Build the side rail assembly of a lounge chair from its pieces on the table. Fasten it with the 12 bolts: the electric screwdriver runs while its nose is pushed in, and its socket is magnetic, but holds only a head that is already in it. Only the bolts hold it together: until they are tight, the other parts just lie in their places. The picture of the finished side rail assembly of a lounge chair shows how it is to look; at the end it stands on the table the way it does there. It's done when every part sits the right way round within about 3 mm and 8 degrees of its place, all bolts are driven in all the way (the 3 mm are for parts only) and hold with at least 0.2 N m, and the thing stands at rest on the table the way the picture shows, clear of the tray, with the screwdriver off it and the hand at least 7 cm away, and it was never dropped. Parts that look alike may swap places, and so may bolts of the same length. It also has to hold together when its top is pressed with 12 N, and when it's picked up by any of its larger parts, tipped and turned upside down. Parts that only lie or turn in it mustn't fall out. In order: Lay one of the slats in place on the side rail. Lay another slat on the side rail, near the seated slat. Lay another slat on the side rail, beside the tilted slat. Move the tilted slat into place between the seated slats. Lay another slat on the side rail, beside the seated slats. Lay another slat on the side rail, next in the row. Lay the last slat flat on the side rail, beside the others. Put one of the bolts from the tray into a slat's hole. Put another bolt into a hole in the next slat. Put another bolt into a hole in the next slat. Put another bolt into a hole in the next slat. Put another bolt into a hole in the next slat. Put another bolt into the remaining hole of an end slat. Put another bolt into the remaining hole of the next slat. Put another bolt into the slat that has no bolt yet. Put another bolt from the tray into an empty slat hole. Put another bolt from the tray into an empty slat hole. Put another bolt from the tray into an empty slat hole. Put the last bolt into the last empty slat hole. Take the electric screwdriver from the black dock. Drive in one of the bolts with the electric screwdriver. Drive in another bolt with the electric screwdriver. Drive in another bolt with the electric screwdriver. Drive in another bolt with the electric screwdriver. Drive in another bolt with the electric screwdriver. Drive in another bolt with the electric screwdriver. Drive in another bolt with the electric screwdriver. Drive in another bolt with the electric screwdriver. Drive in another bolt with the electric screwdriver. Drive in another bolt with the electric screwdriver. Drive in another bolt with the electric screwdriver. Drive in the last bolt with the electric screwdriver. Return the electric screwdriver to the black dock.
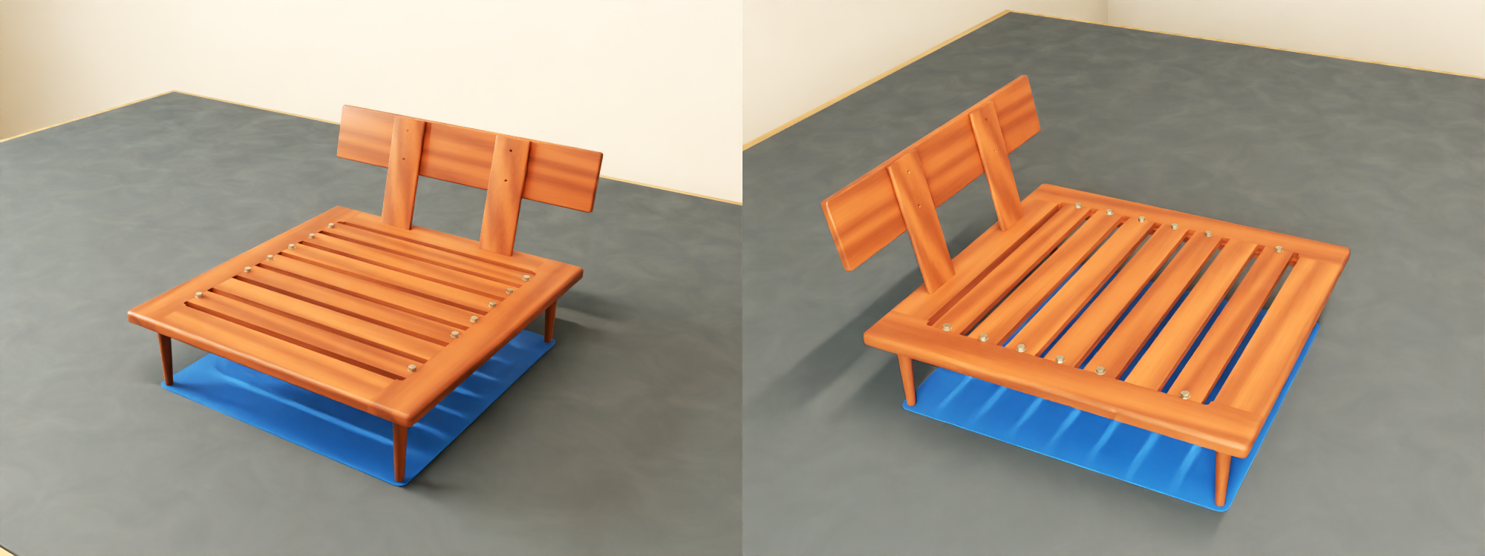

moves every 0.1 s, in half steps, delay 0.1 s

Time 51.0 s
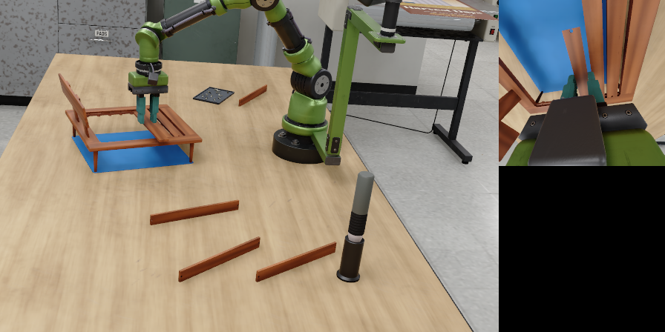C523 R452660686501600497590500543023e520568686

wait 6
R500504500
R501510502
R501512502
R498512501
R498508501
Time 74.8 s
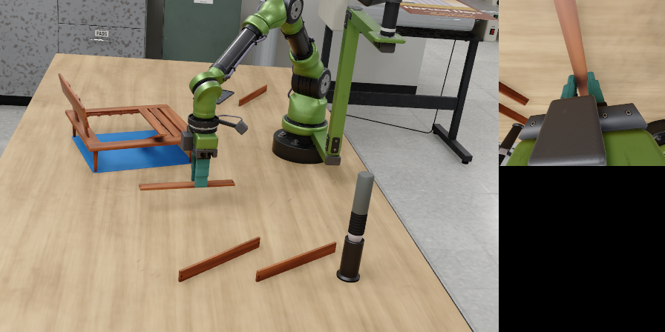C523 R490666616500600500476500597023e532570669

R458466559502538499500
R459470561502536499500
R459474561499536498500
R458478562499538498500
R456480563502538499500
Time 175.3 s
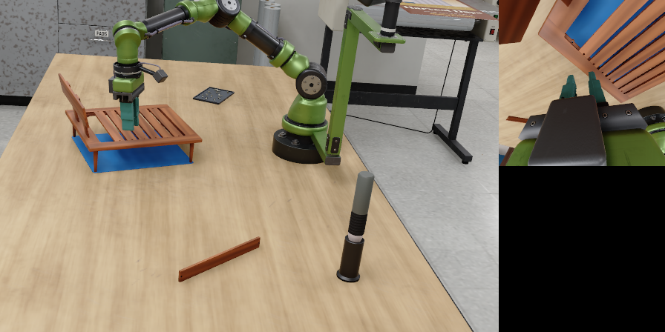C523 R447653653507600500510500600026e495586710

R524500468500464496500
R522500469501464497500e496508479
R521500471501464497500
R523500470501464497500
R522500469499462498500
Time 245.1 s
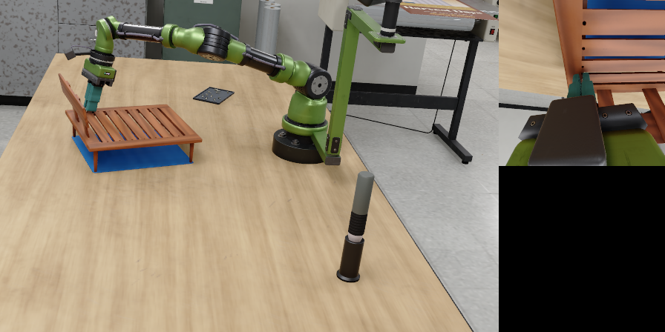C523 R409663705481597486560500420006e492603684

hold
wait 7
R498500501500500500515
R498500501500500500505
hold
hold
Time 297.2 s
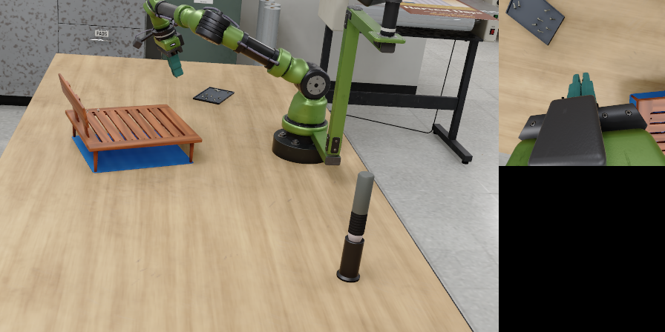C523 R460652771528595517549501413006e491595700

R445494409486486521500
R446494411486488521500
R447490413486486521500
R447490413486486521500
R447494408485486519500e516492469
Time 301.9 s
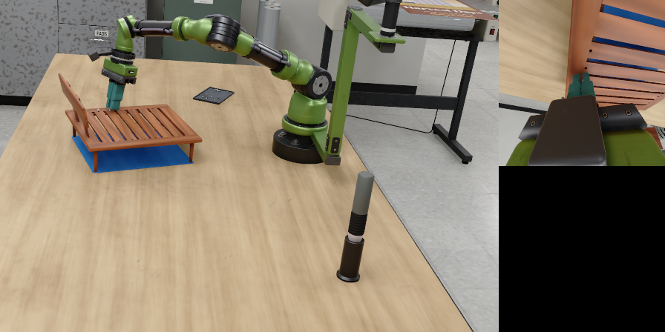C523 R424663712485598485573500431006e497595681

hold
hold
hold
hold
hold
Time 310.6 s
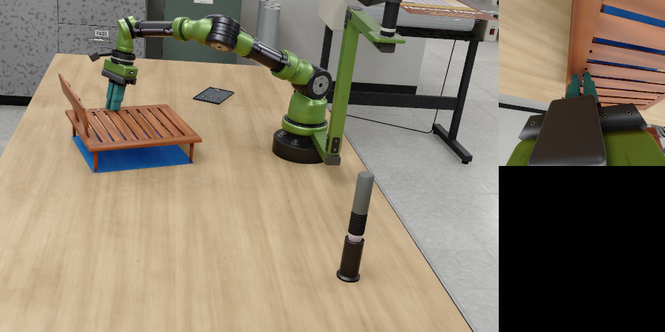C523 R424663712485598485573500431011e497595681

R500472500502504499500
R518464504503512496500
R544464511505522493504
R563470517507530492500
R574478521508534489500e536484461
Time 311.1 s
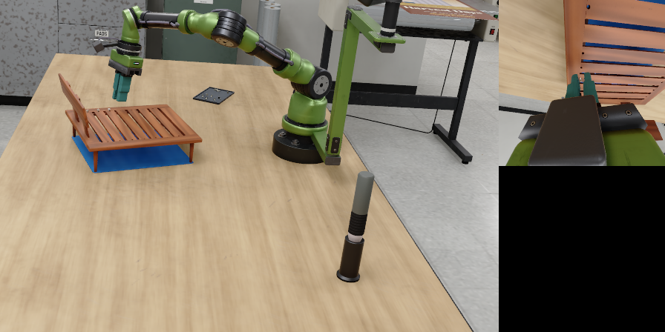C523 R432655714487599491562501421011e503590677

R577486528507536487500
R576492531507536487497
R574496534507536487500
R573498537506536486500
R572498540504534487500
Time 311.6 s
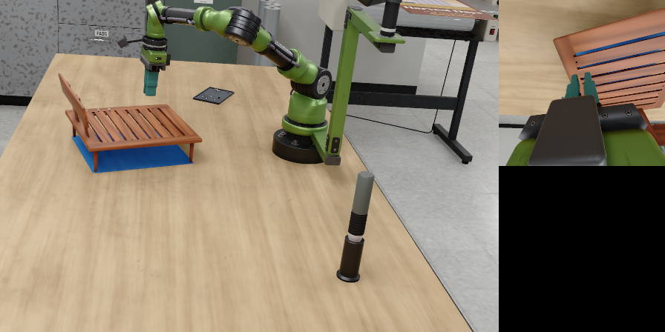C523 R452652723497600500532501405012e510587670

R567498540503534487500
R564500542502536486500
R559502542502536486500
R555502546502536486500
R555502551499534485500
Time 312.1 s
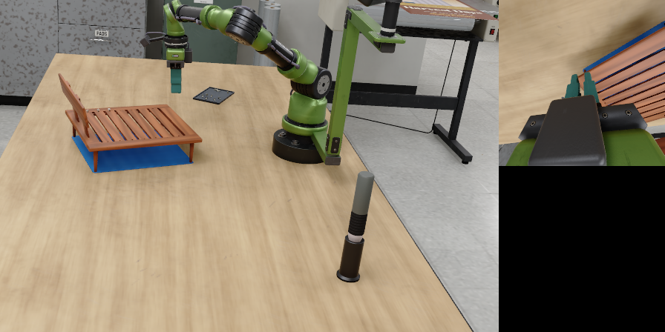C523 R469652734509600501499501400012e509587671

R551500552499534485500
R546500551498534487500
R544500552498536487500
R543500554495536487500e465510547
R542502555495534487500
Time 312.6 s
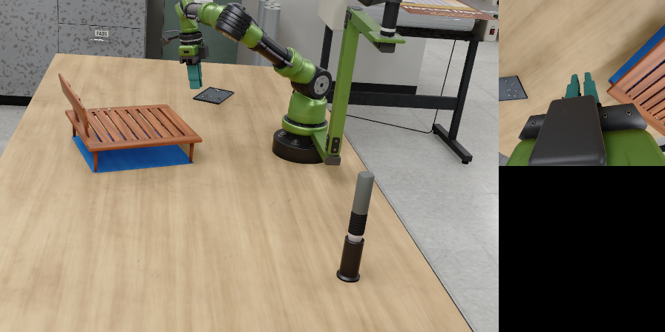C523 R482652749520598493466500406012e501588682

R537504555495534487500
R532506558494534488500
R529506561495534489500
R526508563493534490500
R522508565493536490500
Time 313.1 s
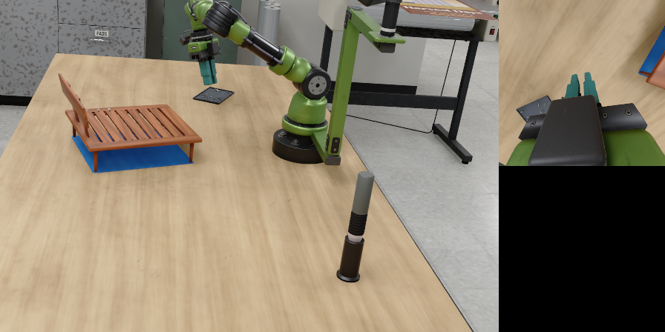C523 R491654765527594479438500422012e493591702

R518508565493536490500
R514508567491534491500
R510512569489534492500
R510514571490534494500
R505514572490534494500
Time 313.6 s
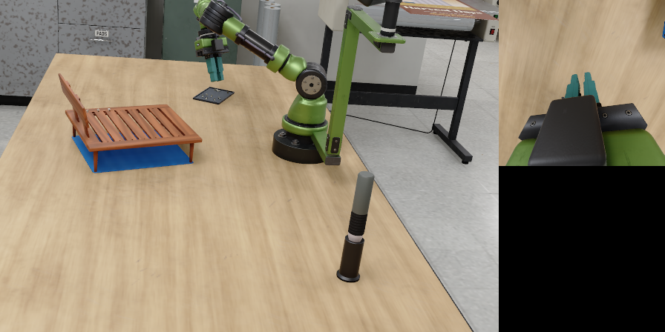C523 R495657784525589462416500447012e492596729

R501514572490536494500
R496516572488536495500
R492520572489534497500e546530609
R490524564490530498500e554528598
R489526553491526500500e554530585
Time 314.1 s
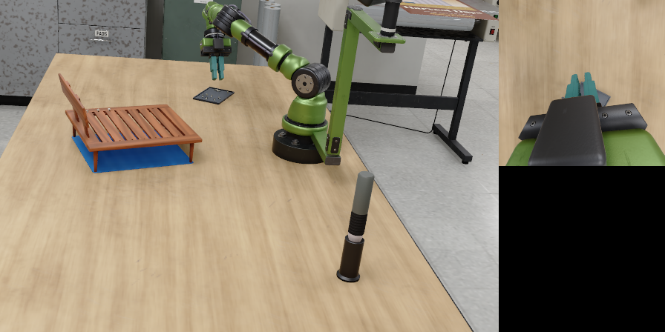C523 R494662803514583446403501476012e502604758

R492524538493520499500
R497520520497514499500e525518532
R499512507
R499504503
R500502500500500500500
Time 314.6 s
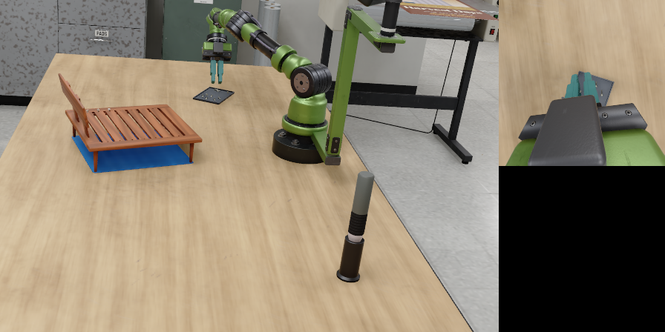C523 R493666808508581442401501487012e509608767

hold
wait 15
R498502501
R498510501
R500524500500498500500
R498540501500496500500e501516506
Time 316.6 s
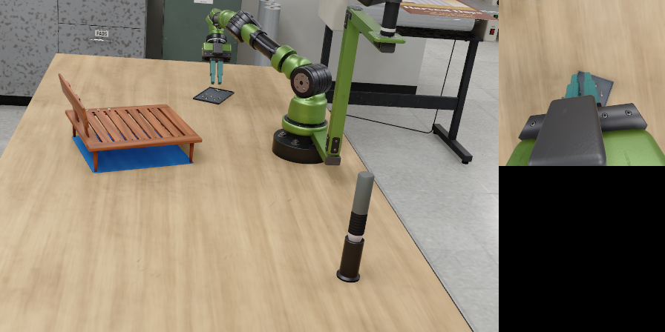C523 R493668808508581442401501487012e508610767

R496550502500496500500
R499546503
R500536500500498500500
R497524499
R497516499
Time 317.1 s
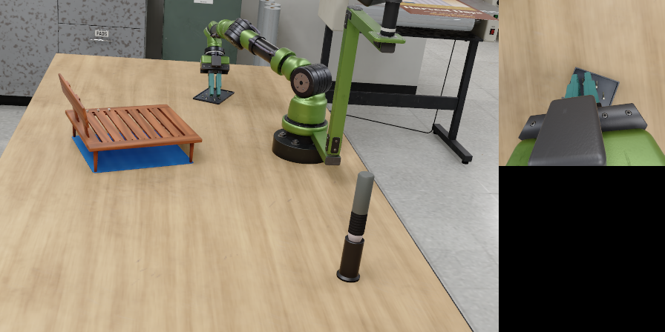C523 R493679808510581442401501484012e508615769

hold
R500502500
hold
hold
hold
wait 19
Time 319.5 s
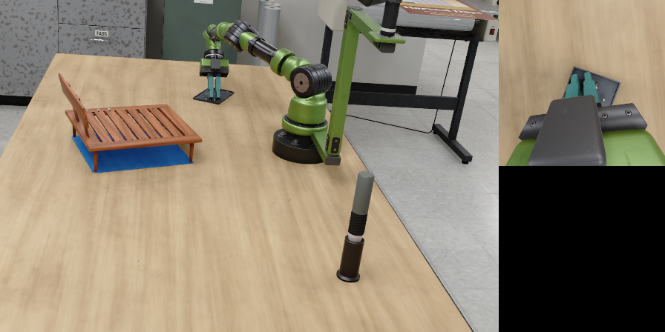C523 R492680808510581442401500484012e508616769

hold
hold
hold
R500502500500500500488
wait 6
R500498500500496500500
R500494500500492500500
R500490500500490500500
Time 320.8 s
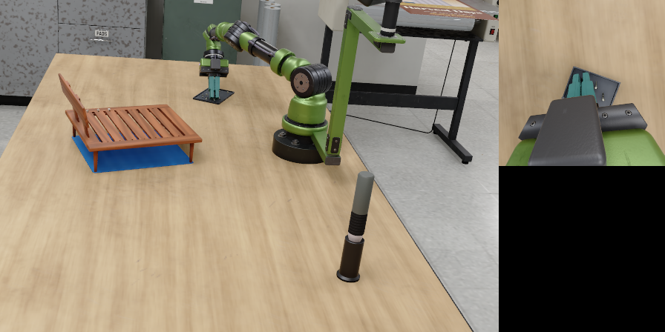C523 R492680808511581442402500482006e508616769

R502488499500488500500
R503492501500482500500
R502498499500478500500
R504500500500474500500
R504500500500468500500
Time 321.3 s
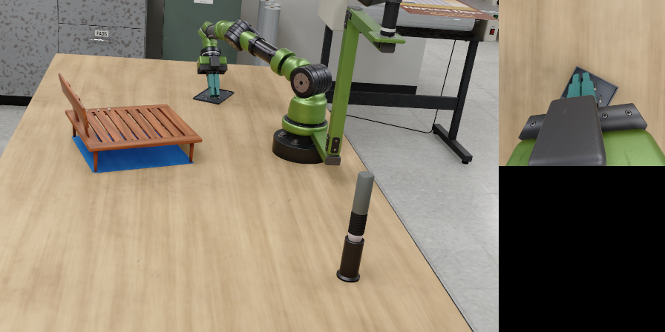C523 R493678808520581445406500466006e508616769

R503500501500464500500
R504500500500464500500
R504500500502464499500
R503500501502464499500
R503502501500464500500
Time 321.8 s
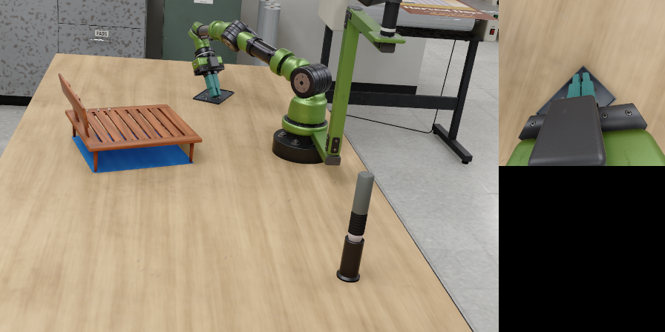C523 R494678808537581455422501437006e504615765

R503502501500464500500
R504500503500464500500
R503498501500464500500
R502500499500464500500
R502500499500466500500
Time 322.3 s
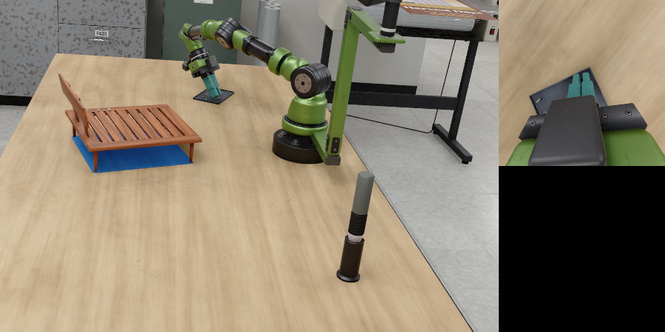C523 R495678809550581470448500415006e500612758

R501500502500470500500
R501500502502474499500
R503500501502480499500
R501500502500484500500
R500502500500486500500
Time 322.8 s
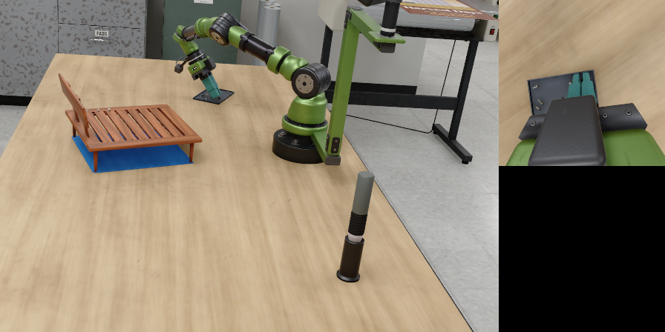C523 R495678809556581484471501404006e497608753

R500504500500486500500
R500506500501488502500
R500510500501490502500
R501508502500494500500
hold
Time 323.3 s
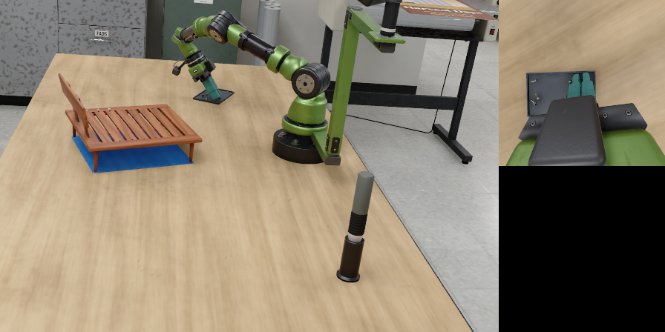C523 R495680809557581490482501402006e496607750

hold
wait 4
R500500500500500500514
R500500500500500500506
hold
hold
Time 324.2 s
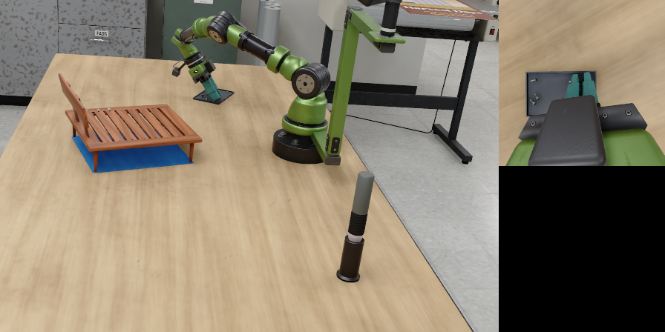C523 R495680809557581490482501402016e496607750

R500500500499500498500
R500498500498500492500
R500496500497500486500
R501496502495500478500
R501496502494500474500
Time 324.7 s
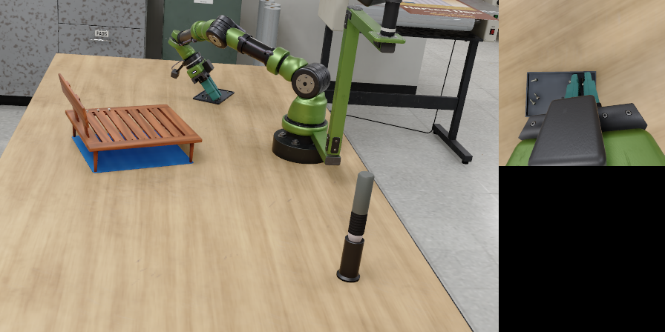C523 R495679809566575488482500402012e495613753

R499498498494500474500
R499500498495500478500
R500502500497500486500
R500500500500500491500
R500500500500500496500
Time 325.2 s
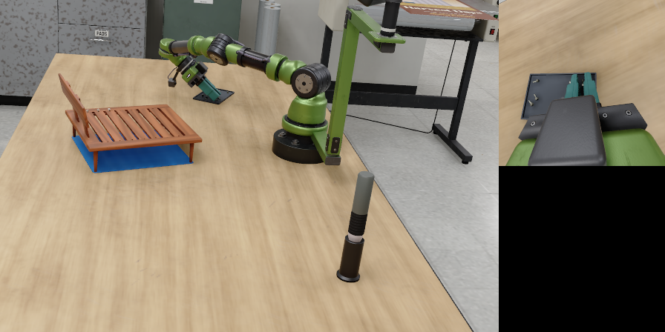C523 R495679809577562486482500402012e497626757

hold
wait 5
R500500500500500500488
hold
hold
hold
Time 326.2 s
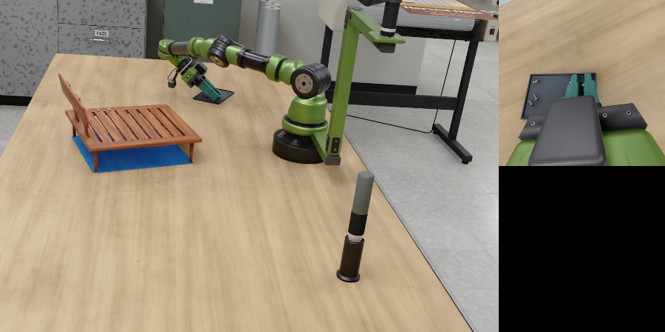C523 R495679809578561486482500402006e497626758

hold
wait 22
R500498500
R499484498
R496466497502500504500
R487448484501498511500
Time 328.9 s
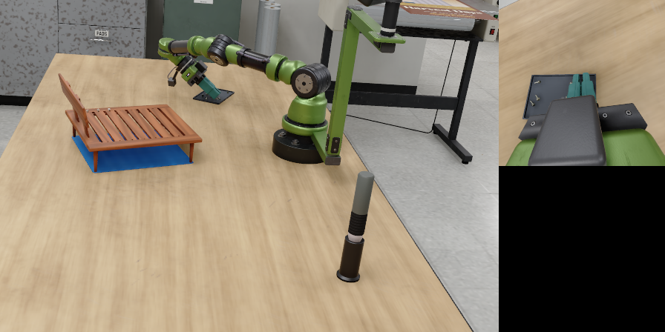C523 R495676809577562486482500402006e496623757

R475438464502498517500
R461442441505498522500
R453450425504498525500
R448458416505496527500
R447464413505496527500
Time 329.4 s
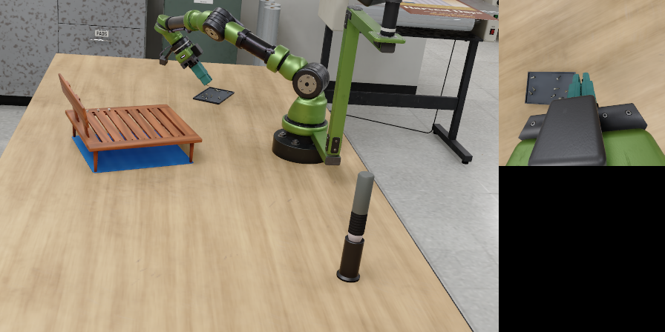C523 R484661793562578491485501401006e493598737

R445470414503498528500
R444474416503498528500
R443478415504498529500
R443480410504496529500
R443484410504496529500
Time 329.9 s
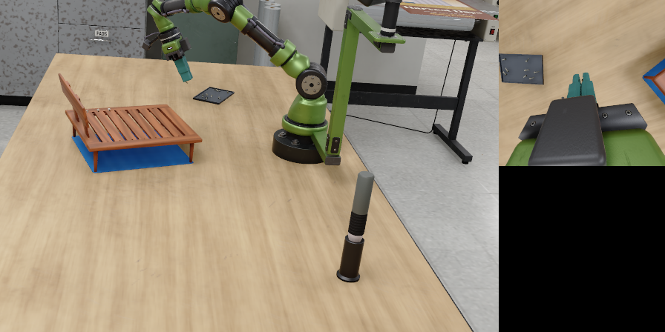C523 R468655769539592496488501401006e498582717

R443488410504498529500
R443488410502498530500
R441486411502496530500
R441488411501496529500
R440492409503496528500
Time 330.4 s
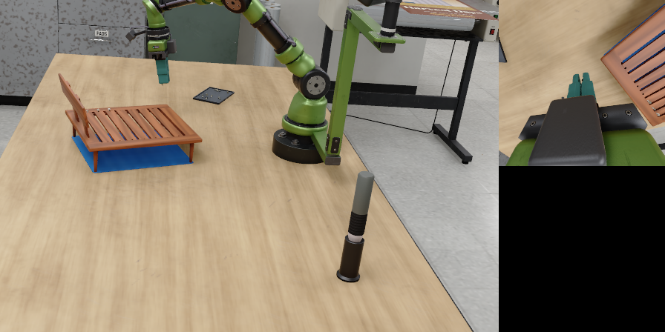C523 R452651744512599499491501400006e507573702

R440494409503496528500
R440498409501498529500
R444504412501498529500
R449514418502498526500
R460526435502498521500
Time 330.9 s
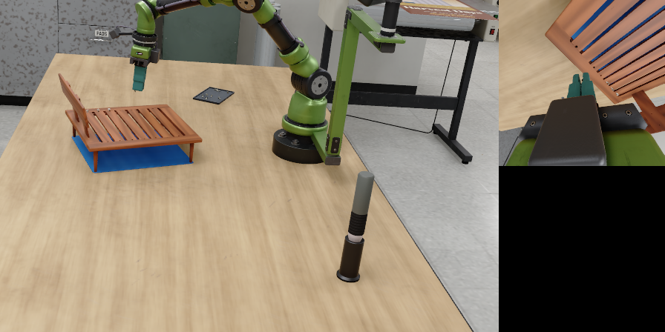C523 R437652720486599502493501400006e513571690

R471538452500498518500
R485536474499498512500
R497530490
R501518497
hold
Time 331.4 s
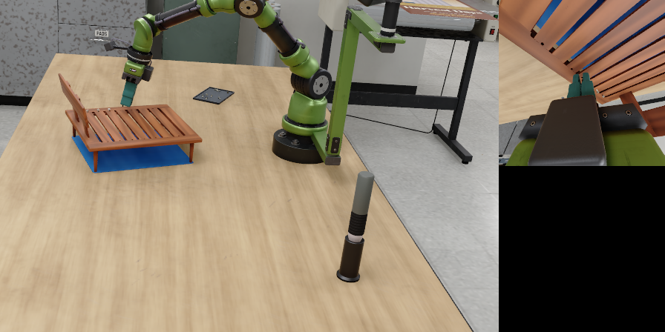C523 R433660713478597502494500400006e512573687

hold
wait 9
R496502502501500502500
R494504505
R493506504501500502500
R492504502
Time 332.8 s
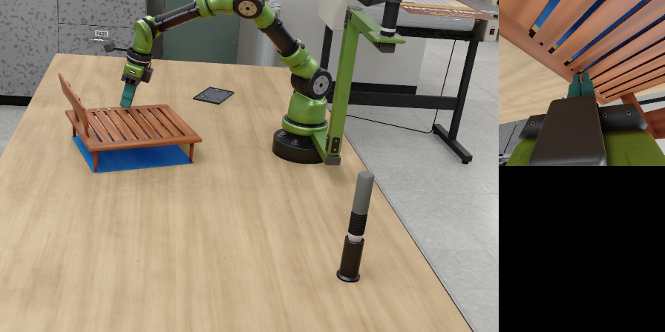C523 R432660714477597502494501400006e511574687

R494504501
R498506501
hold
R500504500
hold
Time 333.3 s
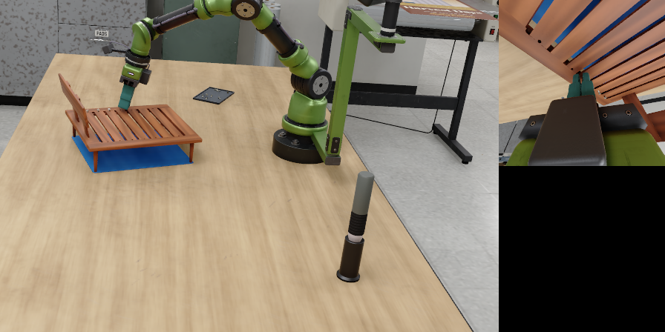C523 R431662714476597502494501400006e511574687

R500502500
R501504502
R503506501
hold
hold
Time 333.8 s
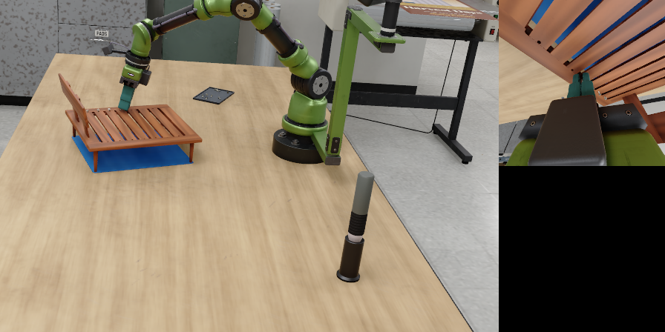C523 R431662714476597502494501400006e511574687

hold
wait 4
R502500499
R500496500
R499494498
R500498500
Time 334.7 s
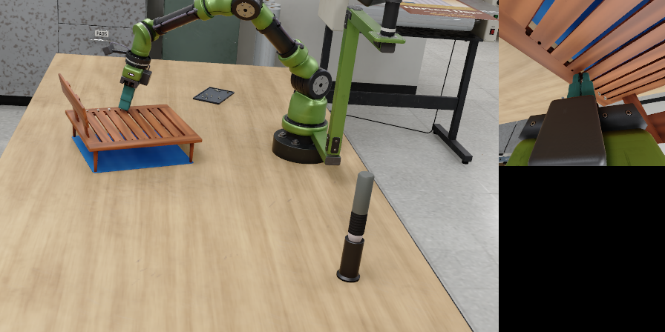C523 R431662714476597502494501400006e511574687

R500502500
hold
R500504500
R500504500
R500504500
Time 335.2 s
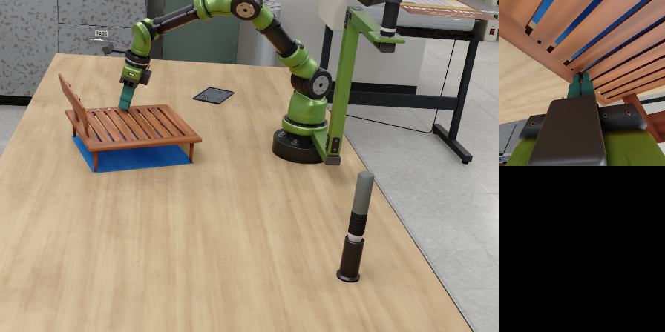C523 R431662714476597502494501400006e511575687

hold
hold
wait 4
R500502500
R500498500
R500494500
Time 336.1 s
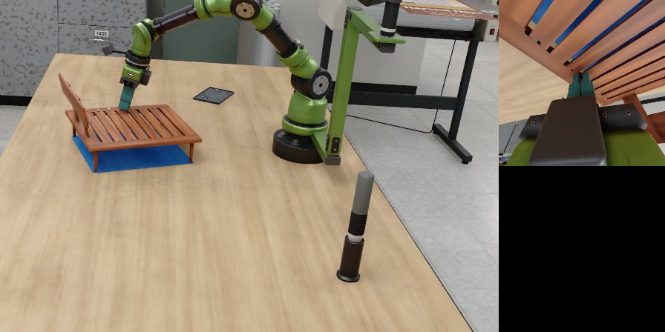C523 R431662714476597502494501400006e511574687

hold
R499500498
hold
R500502500
R500504500
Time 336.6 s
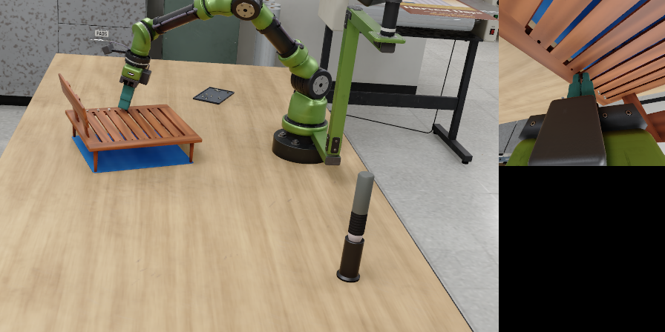C523 R431662714476597502494501400006e511574687

R502506499
hold
hold
hold
hold
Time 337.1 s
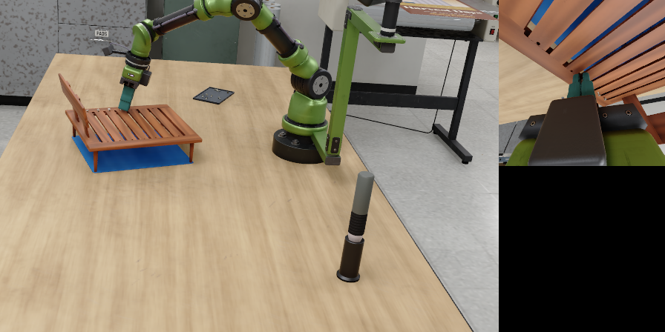C523 R431663714476597502494501400006e511575687

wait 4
R500502500
R503502501
R503502501
hold
R500502500500500500514
R500502500500500500505
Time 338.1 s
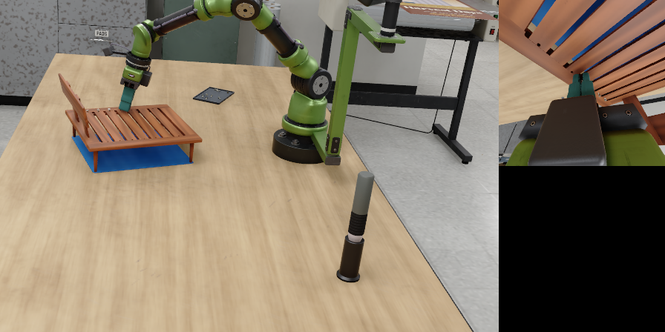C523 R432663714476597502494501400006e511575687

hold
hold
hold
hold
hold
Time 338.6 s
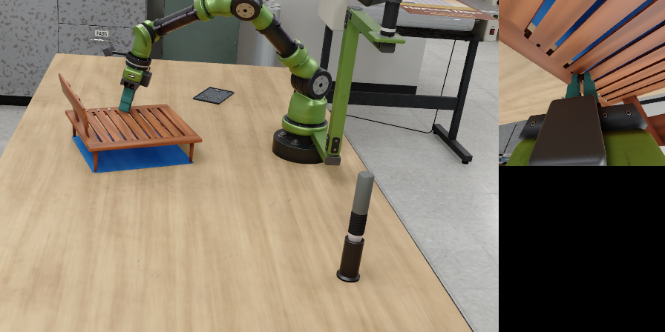C523 R432663714476597502494501400011e511575687

hold
hold
hold
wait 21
R501488502
R502472504499502498504
